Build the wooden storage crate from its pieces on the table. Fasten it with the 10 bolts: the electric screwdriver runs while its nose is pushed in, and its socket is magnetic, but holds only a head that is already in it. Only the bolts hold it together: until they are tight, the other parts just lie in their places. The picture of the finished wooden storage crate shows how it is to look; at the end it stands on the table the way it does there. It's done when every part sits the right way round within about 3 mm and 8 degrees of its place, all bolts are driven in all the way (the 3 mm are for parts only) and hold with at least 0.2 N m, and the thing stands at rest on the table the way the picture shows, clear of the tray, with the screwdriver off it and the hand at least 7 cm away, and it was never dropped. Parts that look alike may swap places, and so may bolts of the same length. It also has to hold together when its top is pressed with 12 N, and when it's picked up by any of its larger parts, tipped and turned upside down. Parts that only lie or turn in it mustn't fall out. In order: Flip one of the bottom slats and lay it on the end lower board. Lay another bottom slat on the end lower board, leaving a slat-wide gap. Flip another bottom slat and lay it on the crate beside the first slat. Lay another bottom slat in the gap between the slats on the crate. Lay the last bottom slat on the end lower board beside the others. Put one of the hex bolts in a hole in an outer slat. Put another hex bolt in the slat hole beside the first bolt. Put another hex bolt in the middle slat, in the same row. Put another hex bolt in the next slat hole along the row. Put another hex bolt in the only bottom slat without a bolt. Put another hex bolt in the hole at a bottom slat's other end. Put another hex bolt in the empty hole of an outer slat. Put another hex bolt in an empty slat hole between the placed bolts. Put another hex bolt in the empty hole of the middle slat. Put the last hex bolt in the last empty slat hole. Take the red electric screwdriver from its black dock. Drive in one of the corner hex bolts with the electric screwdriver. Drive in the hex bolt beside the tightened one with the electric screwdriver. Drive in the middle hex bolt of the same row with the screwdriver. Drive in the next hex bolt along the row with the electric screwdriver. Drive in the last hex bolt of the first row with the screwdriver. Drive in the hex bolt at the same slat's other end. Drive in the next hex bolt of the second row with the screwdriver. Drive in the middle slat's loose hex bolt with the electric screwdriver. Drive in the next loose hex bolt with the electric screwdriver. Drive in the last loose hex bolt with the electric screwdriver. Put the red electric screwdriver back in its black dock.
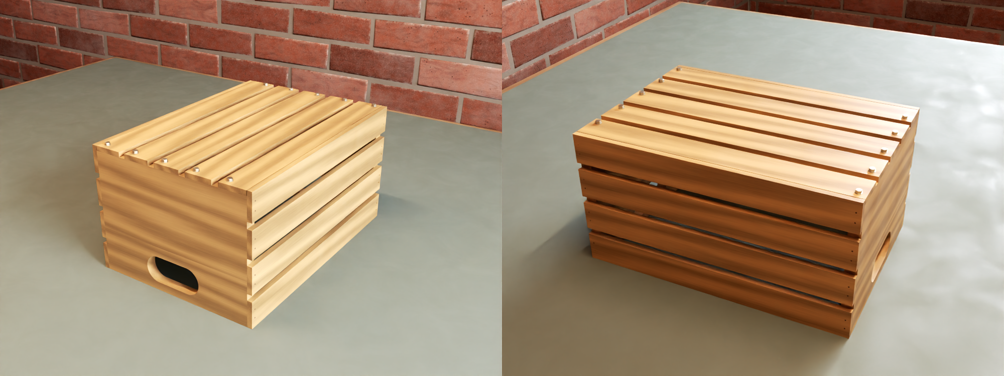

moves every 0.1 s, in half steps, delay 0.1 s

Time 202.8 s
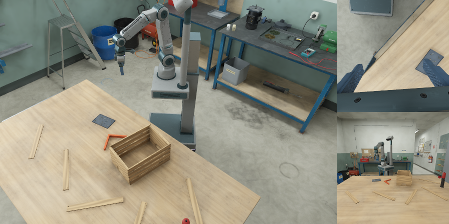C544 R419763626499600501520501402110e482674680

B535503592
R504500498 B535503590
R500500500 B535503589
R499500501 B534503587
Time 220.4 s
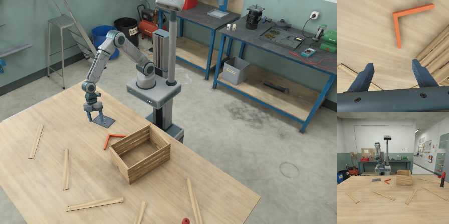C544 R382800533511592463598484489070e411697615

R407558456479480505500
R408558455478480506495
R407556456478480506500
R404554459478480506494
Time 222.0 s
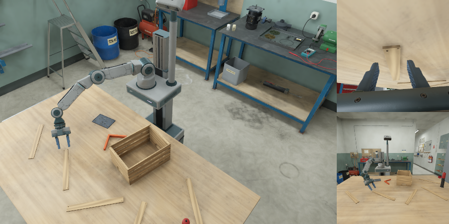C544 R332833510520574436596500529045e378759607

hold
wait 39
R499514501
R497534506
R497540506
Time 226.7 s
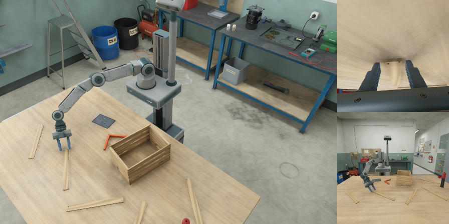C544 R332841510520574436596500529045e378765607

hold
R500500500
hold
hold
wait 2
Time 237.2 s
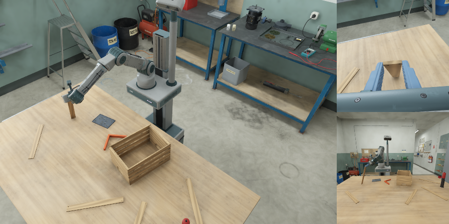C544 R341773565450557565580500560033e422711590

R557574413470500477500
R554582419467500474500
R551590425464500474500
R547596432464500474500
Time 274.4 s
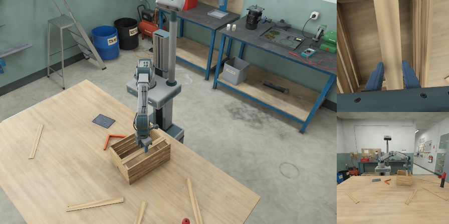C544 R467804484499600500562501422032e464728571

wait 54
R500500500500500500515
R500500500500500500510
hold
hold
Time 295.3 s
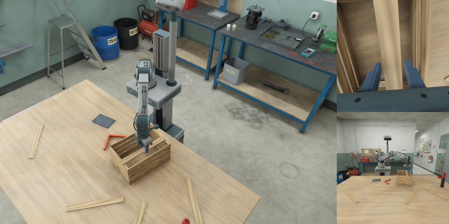C544 R467803484499600501562501422042e464728571

R458464516499504504500
R427476528499506507500
R402484537499506510500
R390490545499508513500
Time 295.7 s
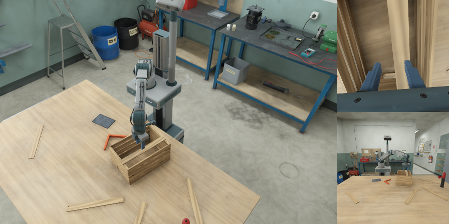C544 R457796488495600500560503420042e460719575

R384494548498508514500
R385496546498508514500
R385496546498508514500
R388496543498508514503
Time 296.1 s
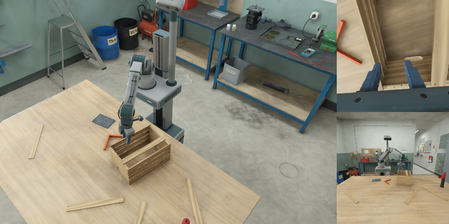C544 R434795497486599498555507417042e454710582

R390496542498508514500
R391496543496508513493
R387496545496508513500
R388494546496508513496
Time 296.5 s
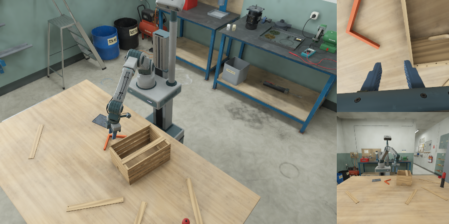C544 R408794507476597497549509413038e448705586

R388494543495508514500
R388496543495508514495
R390498545496508513500
R390498545496508513494
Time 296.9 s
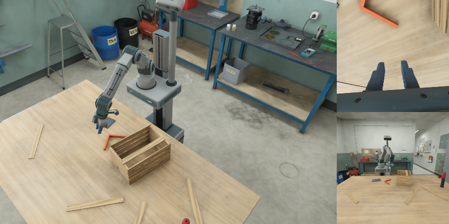C544 R386794515467594495543511410029e443703590

R390498545495508514500
R391496543495508514495
R390496545495508514500
R388496546495508514494
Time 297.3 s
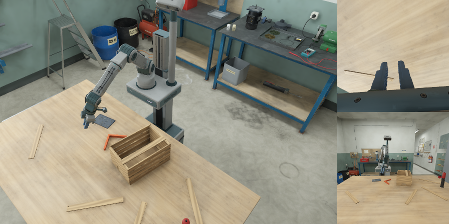C544 R366793523459591494538511408018e436703591

R388498546495508514500
R388500543493508513496
R387506542493508513500
R387512542493506513500
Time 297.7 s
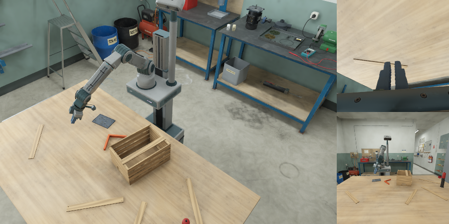C544 R344793532450587493531511406007e428706592

R388514540495506514500
R391520540495506514493
R394530543493506513500
R397540543492506512500
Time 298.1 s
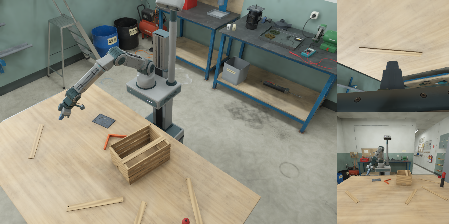C544 R321797540442581493526510404000e417712592

R397546540493506513500
R399552537493506513500
R404556536493506513500
R404554538492506512500
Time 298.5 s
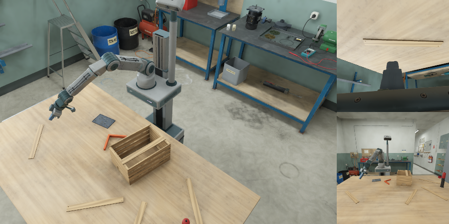C544 R301806548436576491521507403000e405724592

R404554538493506510500
R402554540493504510500
R402558540493504513500
R404558538493504513500
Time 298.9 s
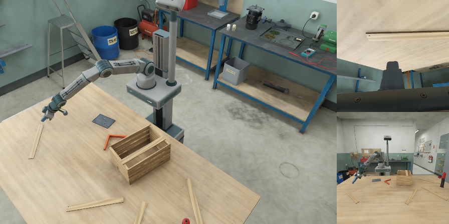C544 R281817555430571491517504402000e392739595

R411560534492504512500
R423556529493504510500
R443552523495504509500
R465550511
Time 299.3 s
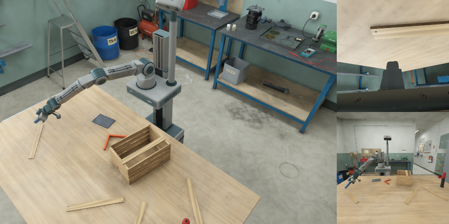C544 R264829562425565490514501401000e382759601

R483550503
R496546499
R501532499
R501518499
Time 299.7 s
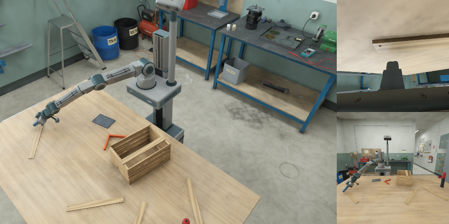C544 R260838563424564490513500401000e380769603

R500508500
R500506503
hold
hold
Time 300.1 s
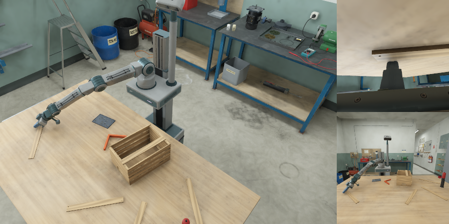C544 R261840563424564490513500401000e380770603

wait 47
R501500499
R507500498
R516498498
R528498502500502500500
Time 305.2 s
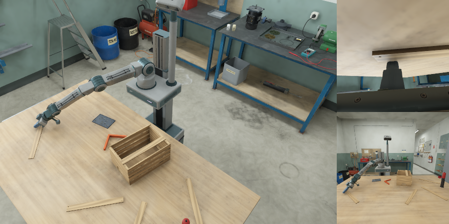C544 R261840563424564490513500401000e381768601

R541500506500506500500
R558500508500512500500
R575504510500516497500
R585502506500516497500
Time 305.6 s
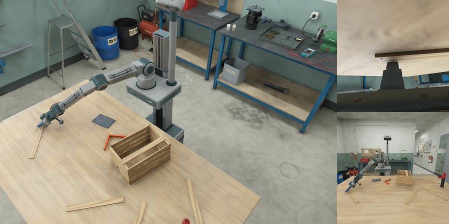C544 R270840564423563494508500400000e391759591

R586502501501518499500
R585502497500518500500
R580502493500516500500
R565500492501514499500
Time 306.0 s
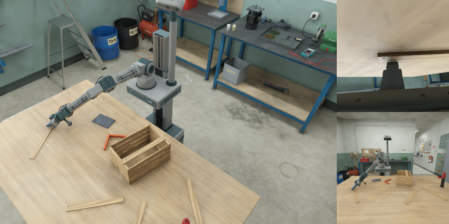C544 R287840565423563502497499400000e407755578

R548504493501510499500
R525504496
R513506498500502497500
hold
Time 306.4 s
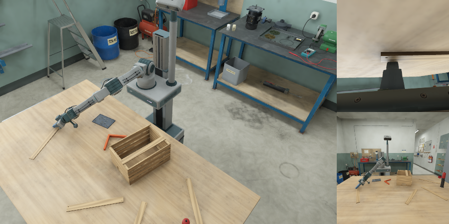C544 R295840564423563507491500400000e413755574

hold
hold
hold
hold
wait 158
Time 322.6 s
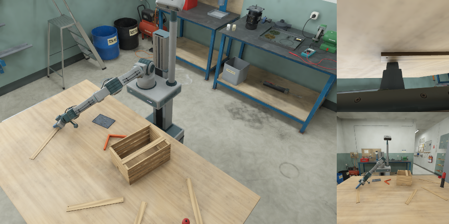C544 R295840564423564507491500400000e413754574

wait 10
R497496500
R493478502
R490462502494502497514
R492460503479510494507
R496472502463520487500
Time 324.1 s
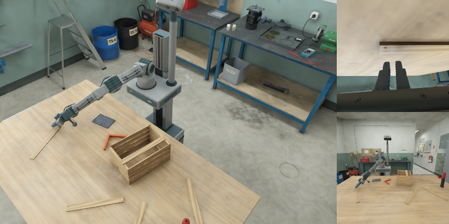C544 R294834564425566505489495401004e411748577

R501486499451530482506
R506496497444534478511
R510500495443538474500
R508500497442538471506
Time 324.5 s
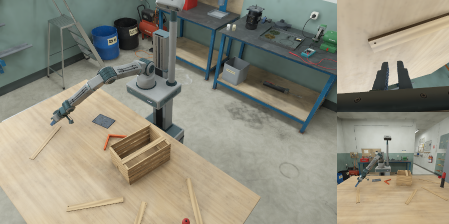C544 R295833563437578494460461417021e402737587

R510498495444540469500
R508498497447542469506
R510498495449542466500
R510500495452542463506
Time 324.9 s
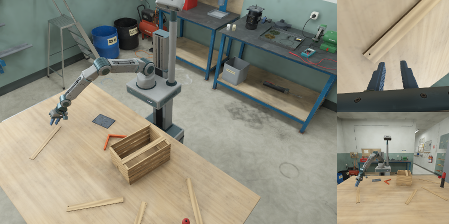C544 R297833562450584482433449446027e392731600

R508498494453544462500
R510500495456546459505
R510498495458546458500
R510498495460544457506
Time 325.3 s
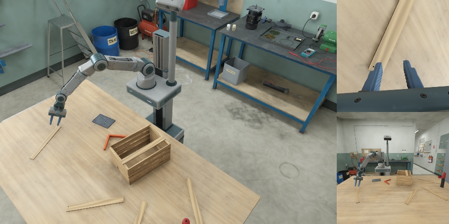C544 R299832561466589469409461487038e385730610

R510496495463544455500
R511500494466542454504
R508506497472538460500
R507518498481530468500
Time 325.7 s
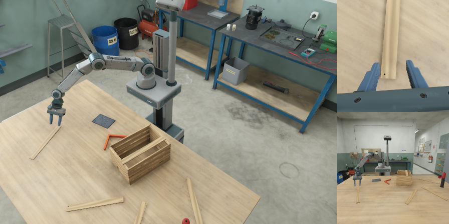C544 R301832560482588456403490521048e380733615

R504534498490516482500
R501542499494506492500
R501538501
R500524500500500500500
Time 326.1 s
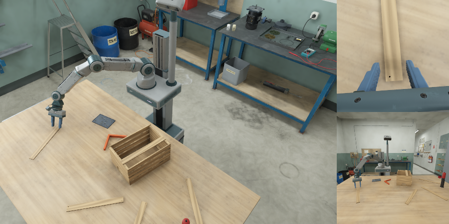C544 R301839560486587452404501529048e377739617

R500514500
hold
hold
R500500503
